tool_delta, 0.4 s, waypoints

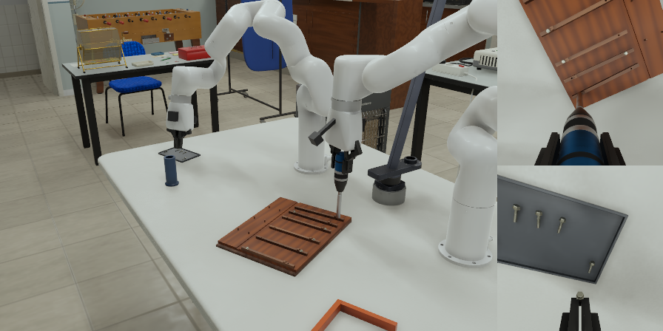R -284 612 1713, -11 97 -21, 89 1 -45, 2. L 239 496 1194, -2 100 -1, -48 -1 88, 37. Camera 688, -1 39 92, 100 3 0

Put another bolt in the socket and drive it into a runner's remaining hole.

R460535448490498446498 L500500501500500500490
